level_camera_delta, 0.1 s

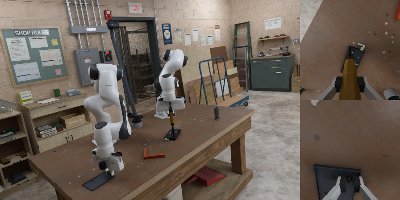R -306 614 1089, 0 100 0, 83 0 -55, 13. L 94 445 1482, 0 100 1, -100 0 7, 28. Camera 643, -3 21 98, 99 13 0

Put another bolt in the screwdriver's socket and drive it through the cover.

L501505501500500500472
